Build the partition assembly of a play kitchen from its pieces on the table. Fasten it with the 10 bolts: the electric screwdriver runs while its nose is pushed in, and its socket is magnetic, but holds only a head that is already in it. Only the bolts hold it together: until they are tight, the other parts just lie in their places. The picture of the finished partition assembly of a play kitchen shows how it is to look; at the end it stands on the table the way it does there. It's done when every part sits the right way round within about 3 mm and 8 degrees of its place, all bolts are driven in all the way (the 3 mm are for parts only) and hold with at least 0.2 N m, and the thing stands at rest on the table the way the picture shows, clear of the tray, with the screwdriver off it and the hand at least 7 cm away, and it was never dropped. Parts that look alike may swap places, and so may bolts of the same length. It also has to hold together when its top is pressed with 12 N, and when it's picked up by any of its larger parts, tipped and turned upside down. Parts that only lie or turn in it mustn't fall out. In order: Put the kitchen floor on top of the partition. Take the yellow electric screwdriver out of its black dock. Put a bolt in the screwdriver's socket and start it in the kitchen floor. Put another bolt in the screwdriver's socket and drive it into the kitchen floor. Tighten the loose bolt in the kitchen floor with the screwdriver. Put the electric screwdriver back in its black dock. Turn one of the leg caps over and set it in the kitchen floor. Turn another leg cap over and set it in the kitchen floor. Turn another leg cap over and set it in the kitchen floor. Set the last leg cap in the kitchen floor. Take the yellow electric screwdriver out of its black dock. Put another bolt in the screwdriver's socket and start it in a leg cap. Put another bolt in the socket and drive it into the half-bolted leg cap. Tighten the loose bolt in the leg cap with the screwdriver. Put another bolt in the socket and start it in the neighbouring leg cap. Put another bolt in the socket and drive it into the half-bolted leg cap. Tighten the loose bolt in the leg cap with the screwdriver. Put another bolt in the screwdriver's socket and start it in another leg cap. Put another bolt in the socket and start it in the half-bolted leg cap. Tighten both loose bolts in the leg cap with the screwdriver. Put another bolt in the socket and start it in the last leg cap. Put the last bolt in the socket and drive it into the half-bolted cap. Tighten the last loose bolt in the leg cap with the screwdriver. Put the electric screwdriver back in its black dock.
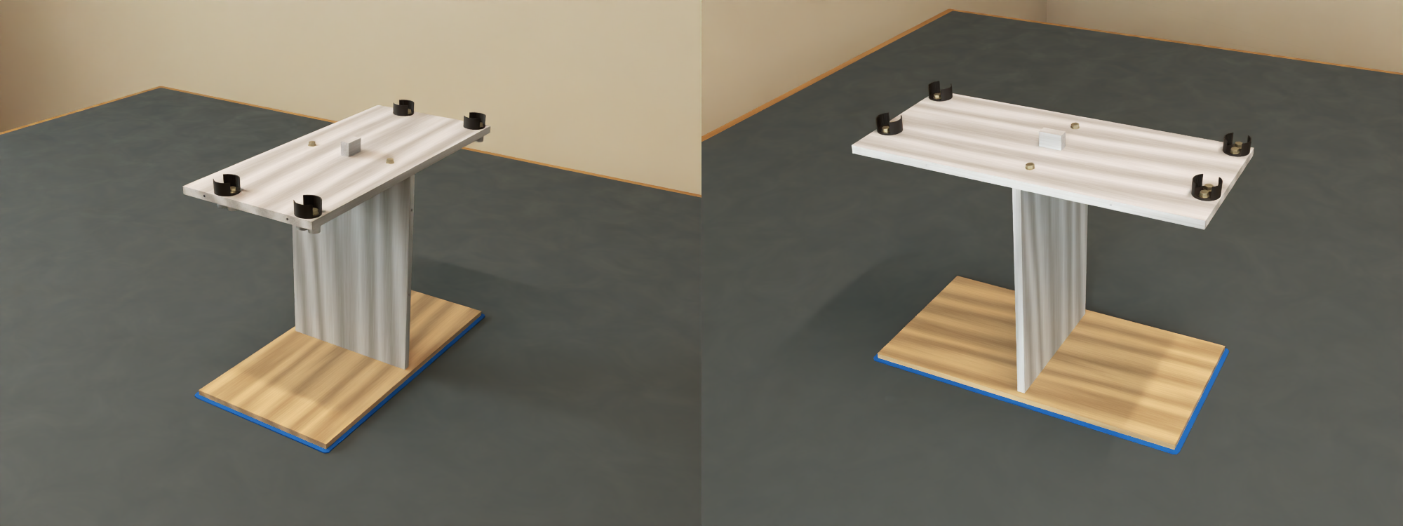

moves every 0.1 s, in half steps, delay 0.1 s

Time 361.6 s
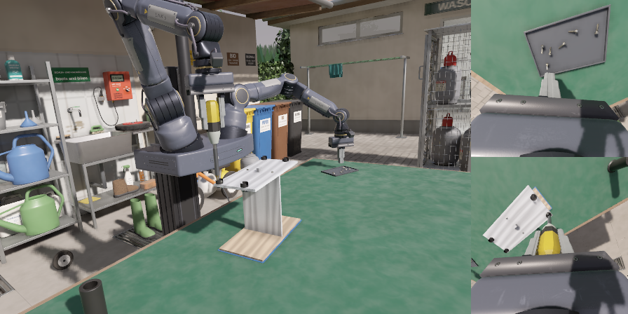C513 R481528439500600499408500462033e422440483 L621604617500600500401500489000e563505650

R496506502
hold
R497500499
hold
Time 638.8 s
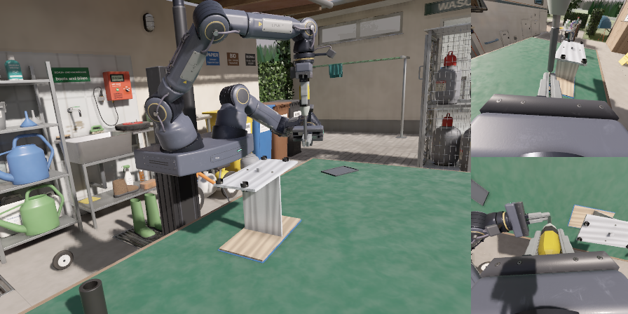C513 R555521513500600500466500406033e482456485 L555556513470519407405500531002e555557642

R496498500500460500500
R496500500500432500500
R497500499500424500500
R498500501500428500500e509518485
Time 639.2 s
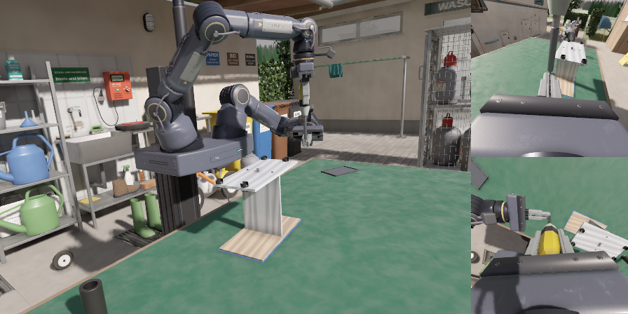C513 R555521513500600500505500400033e482458483 L555556513470519407405500530002e555557642

R496498502500440500500
R496500502500478500500
R496500500500518500500
R496498500502536499500
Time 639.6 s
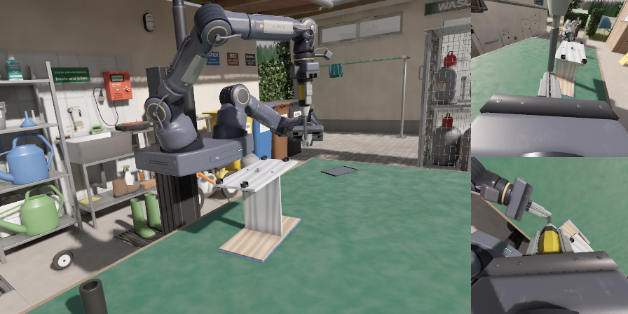C513 R555521513500600500523500403033e483459482 L555556513470519407405500530002e555557642

R496498502500532500500
R496500502500520500500
hold
hold
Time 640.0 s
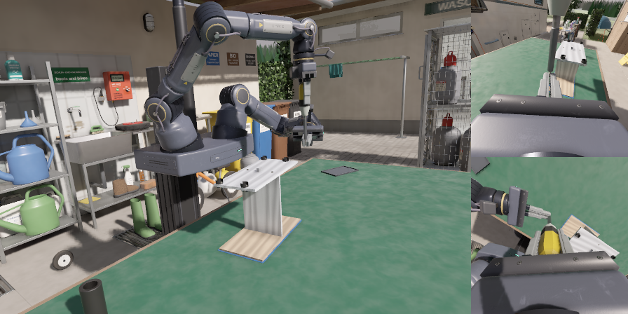C513 R555521513500600499508499400033e482458483 L555556513470519406405500530002e555557642

hold
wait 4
R497498499
R498496501
R498494501
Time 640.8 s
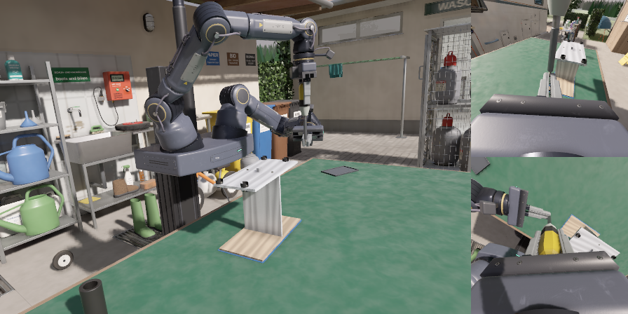C513 R555521513500600500508500400033e482458483 L555555513470519406405500530002e555557642

R496494502
hold
hold
hold
R497496499500502500500
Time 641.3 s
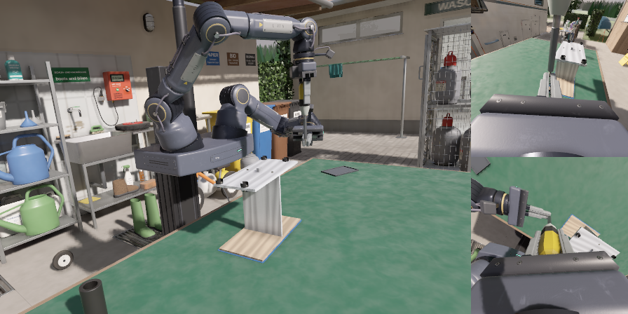C513 R555521513500600500508500400033e482458483 L555555513470519406405500530002e554558642

hold
hold
hold
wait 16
R498496501500506500500
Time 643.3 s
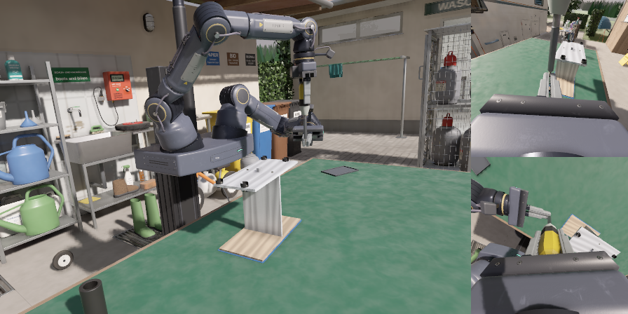C513 R555521513500600500507500400033e482458483 L555555513470519406405500530002e554558642

R498500501500522500500
R498502501500542500500
R497500499500556500500e500498504
R497498497500564500500
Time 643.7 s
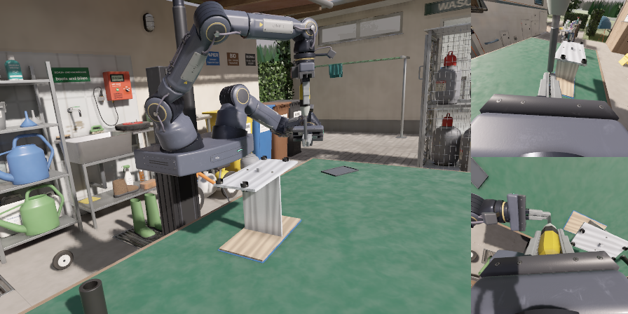C513 R555521513500600500481500402033e482457484 L555556513470519406405500530001e555557642

R496498495500566500500
R494498496499566498500
R494498500499564498500
R494498502500554500500
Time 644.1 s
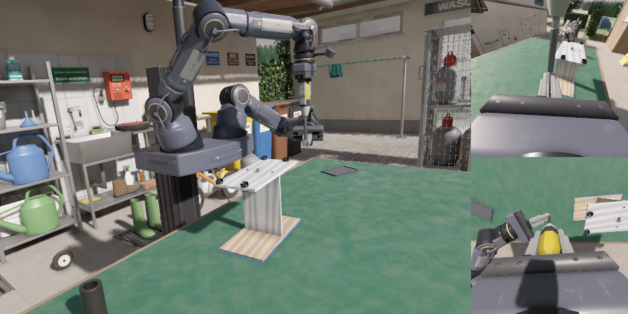C513 R555521513500600500438500422033e481454487 L555556513470519406405500530001e555557642

R497498503500544500500
R499498503500526500500
R498500501500500500500
R497500499502474499500
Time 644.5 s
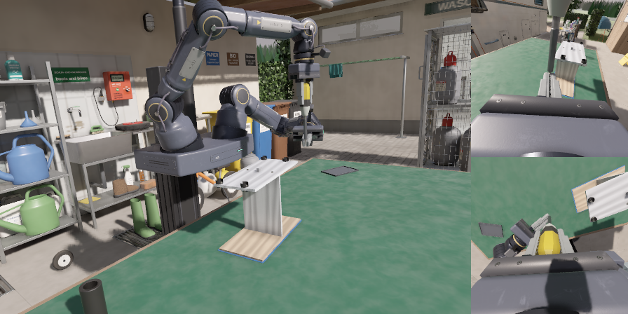C513 R555521513500600499424499435033e481454488 L555556513470519406405500530001e555557642

R495500498502446499500e503514481
R496500500502424499500
R496500500500418500500
R496496500500436500500
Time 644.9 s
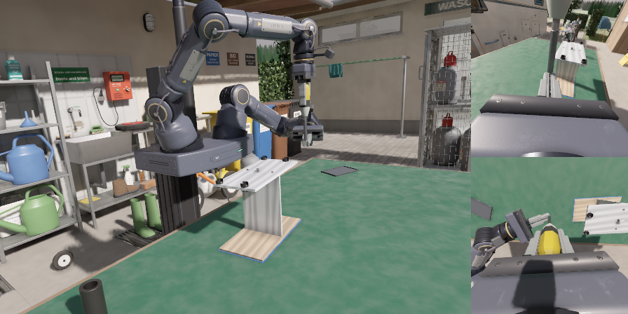C513 R555522513500600500463500407033e482456485 L555555513470519406405500530002e555557642

R496496500500484500500
R496496500500510500500
R496496500500486500500
R497496499501448502500
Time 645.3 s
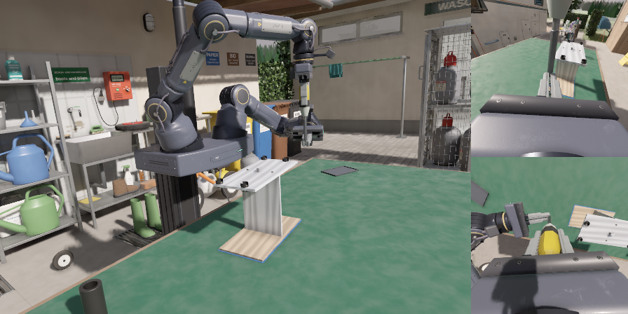C513 R555522513500600500474500403033e481456485 L555555513470519406405500531002e555558642

R497496499501426502500e510518483
R496496502500426500500
R494496502500432500500
R496498502501452502500
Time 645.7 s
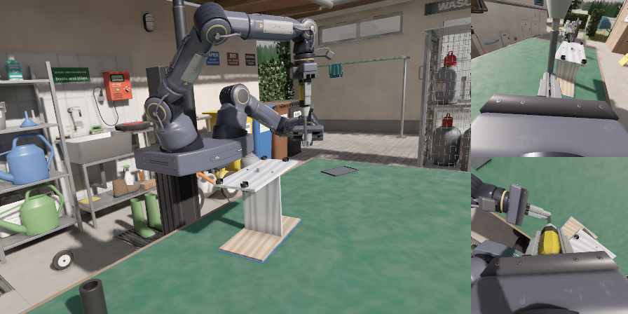C513 R555522513500600500525500403033e483459482 L555555513470519406405500531001e554558642

R496498500501494502500
R496498500500528500500
R496496500500536500500
R496496502501528502500
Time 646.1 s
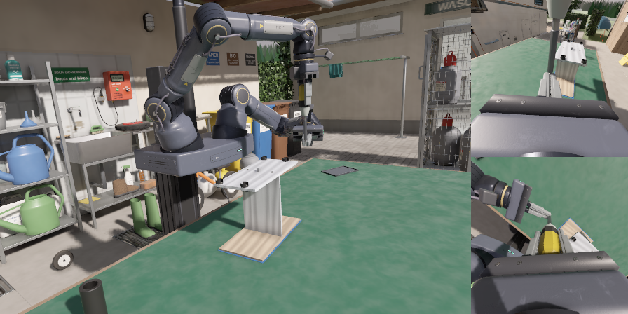C513 R555522513500600500518500402033e482458482 L555555513470519406405500531001e554558642

R497498499501516502500
hold
R496498500
hold
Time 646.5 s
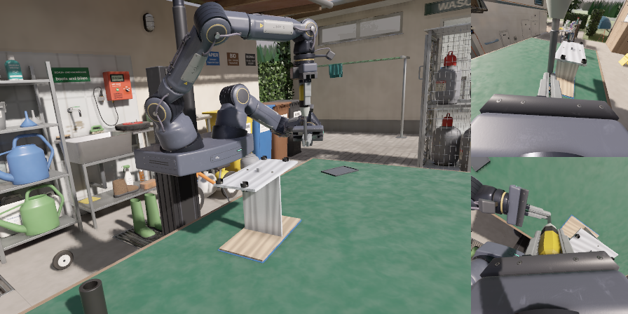C513 R555522513500600500511500401033e483458483 L555555513470519406405500530002e554557642

R496496500500500500500
hold
hold
hold
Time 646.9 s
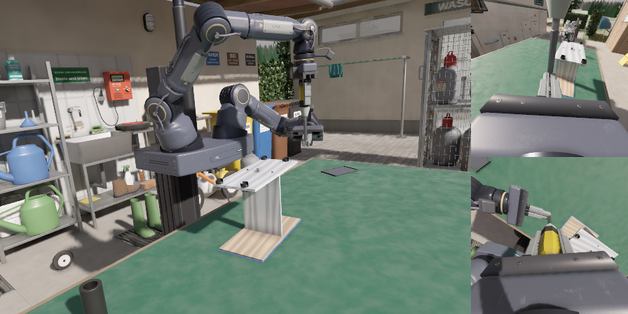C513 R555522513500600500511500401033e482458483 L555555513470519406405500531002e554557642

hold
R496496502
hold
R496496500
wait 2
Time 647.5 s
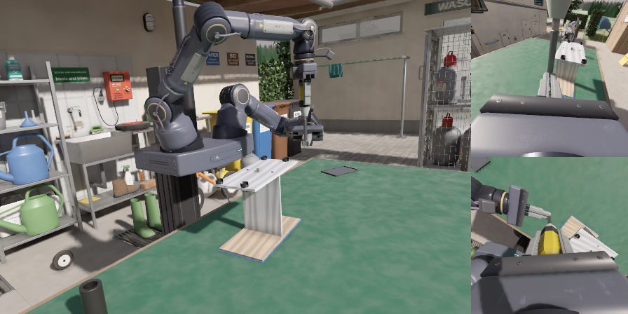C513 R555522513500600500511500401033e482458483 L555555513470519406405500531002e554558642

hold
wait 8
L497500499502500499530
hold
hold
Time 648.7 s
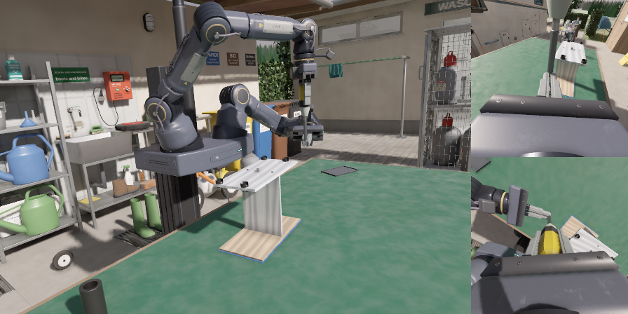C513 R555522513500600500511500401033e482458483 L555555513470519407405500531002e555557642

hold
hold
hold
hold
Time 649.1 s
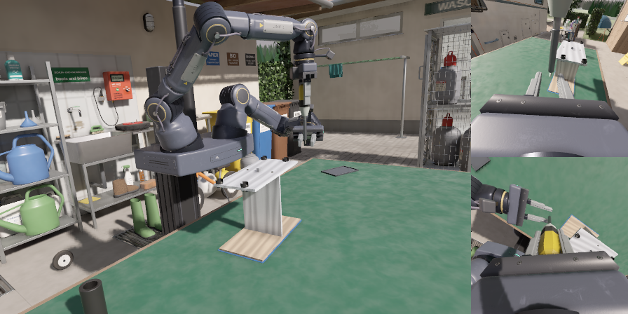C513 R555522513499600500511500401033e482458483 L555556513470520407405500530032e555557642

hold
R497490499 L498500505
R497478499 L502502514
R491464495e492498497 L507504527
R482458482 L510506541
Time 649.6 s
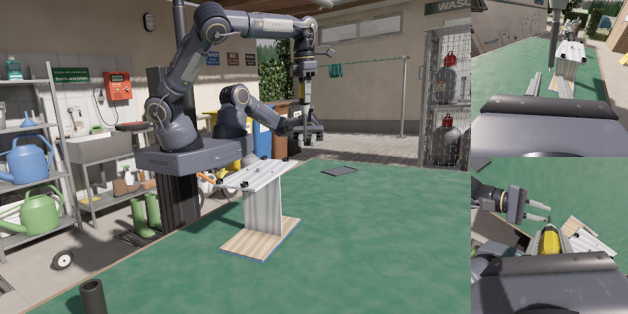C513 R555518512499600500511500401033e482457483 L556556516470520407405500531032e553558645

R468460459500502500500 L514508550
R453470433500504500500 L515510554
R441484414500506500500 L514512550
R436498407500506500500 L509510539
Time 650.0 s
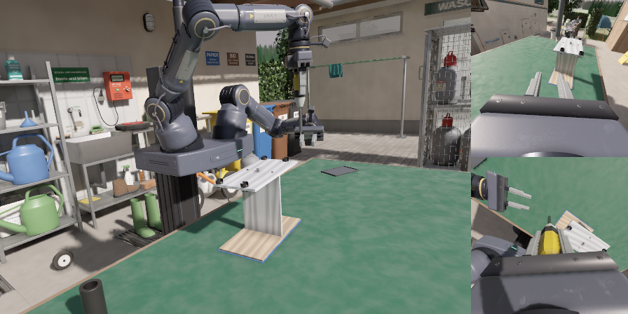C513 R546513500500600500508500400033e471454477 L559559527470519407405500530032e545560652

R436510412500506500500 L506506526
R442518420500506500500e435494468
R450526434
R467536457500502500500
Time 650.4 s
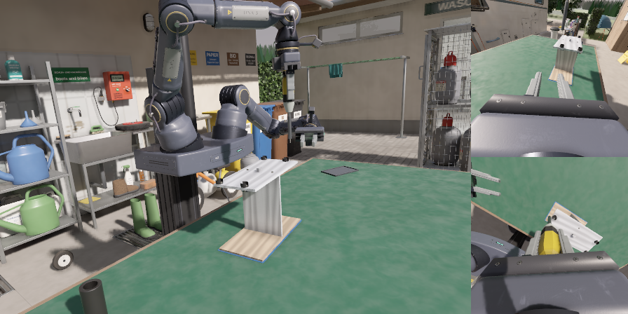C513 R535517483500600500505500400033e457452471 L561560530470519407405500530032e543561653

R484538483
R494532496
R496522502
hold
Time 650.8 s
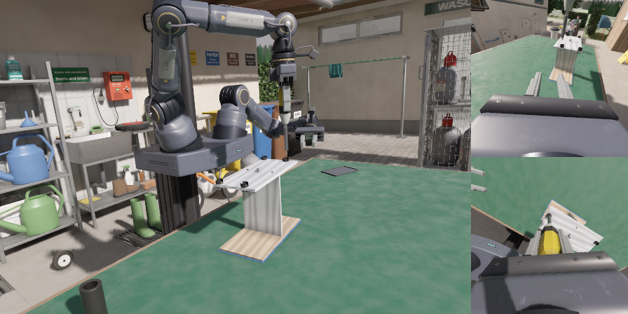C513 R533524481500600500504500400033e456453469 L561560530470520407405500531032e543560653

hold
hold
hold
hold
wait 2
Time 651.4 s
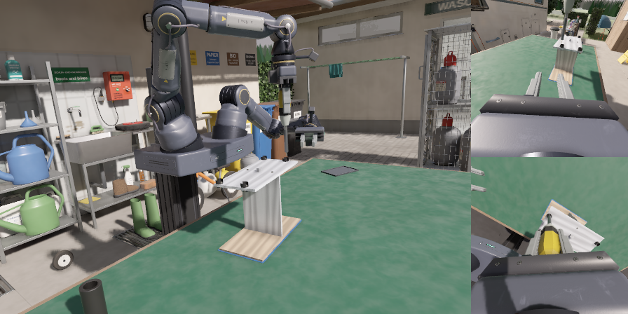C513 R533524481500600500504500400033e456453469 L560560530470520407405500531032e543560653

hold
hold
hold
hold
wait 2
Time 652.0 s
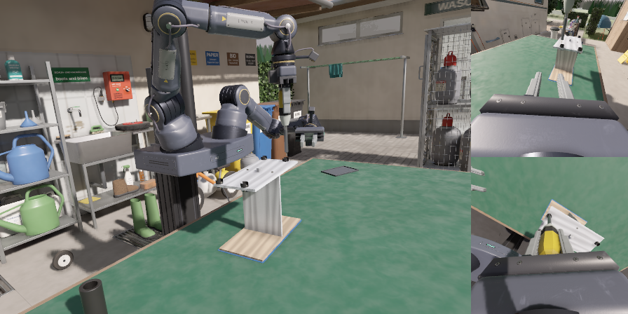C513 R533524481500600500504500400033e456453469 L560560530470520407405500531032e543560653

hold
hold
hold
hold
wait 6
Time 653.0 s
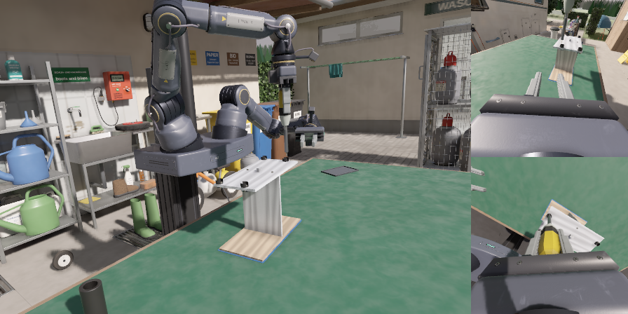C513 R533524481500600500504500400033e456453469 L560560530470520407405500531032e543560653

R496500502
R498504501
R498510501
R499512498
R497510499
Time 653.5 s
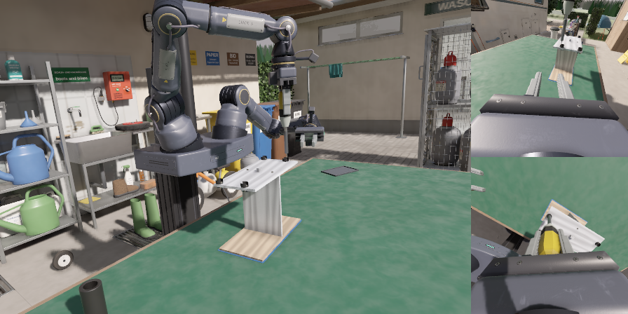C513 R533526481500600500504500400033e457453468 L560560530470520407405500531032e543560653

R497506499
R497504499
R497502499
hold
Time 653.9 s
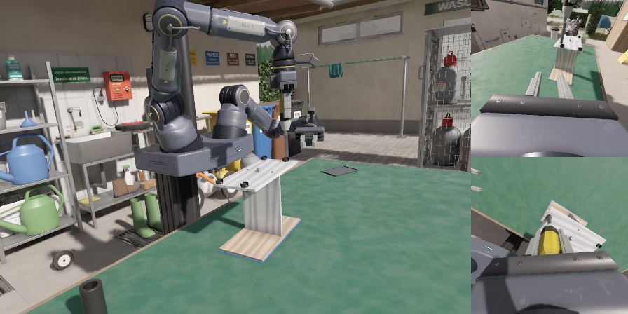C513 R533528480500600500504500400033e457454468 L560560530470520407405500531032e543560653

R498498501
R498498501
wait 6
R496500502
R496502502
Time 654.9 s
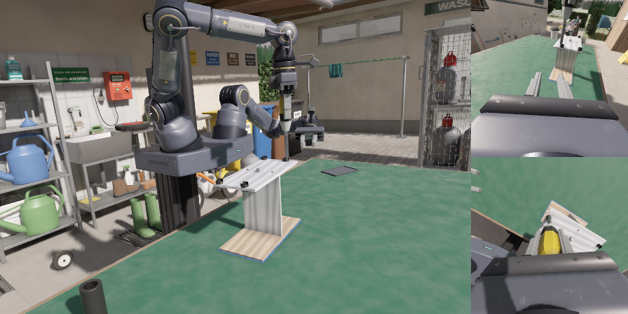C513 R533529481500600500504500400033e457454468 L560560530470520407405500531032e543560653

R497504499
R497502499
hold
R496500502
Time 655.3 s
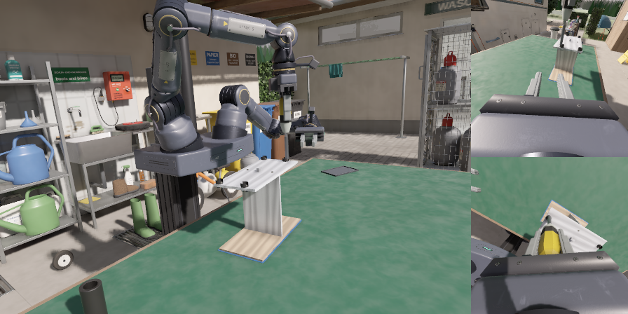C513 R533530480500600500504500400033e457454468 L560560530470520407405500531032e543560653

hold
hold
hold
hold
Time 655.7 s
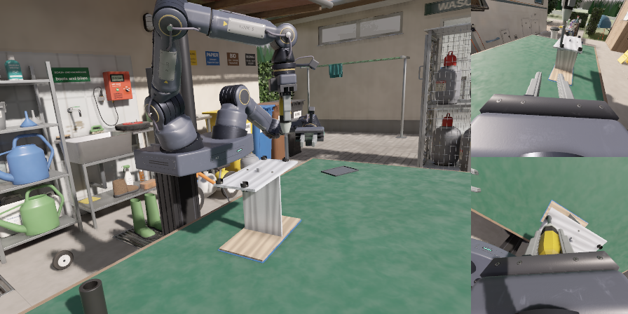C513 R533530481500600500504500400033e457454468 L560560530470520407405500531032e543560653

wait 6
R497502499
R497504499
R497508499
hold
R497506499
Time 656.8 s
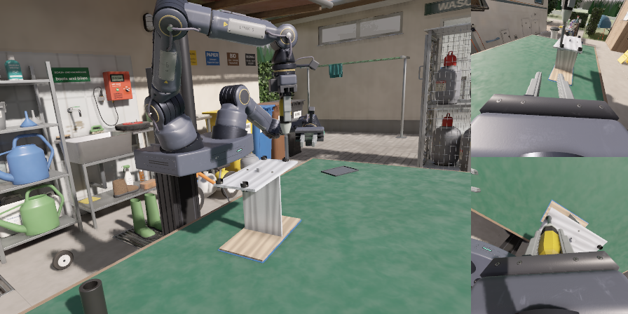C513 R533530481500600500504500400033e458454468 L560560530470520407405500531032e543560653

R498506501
hold
hold
R496506500
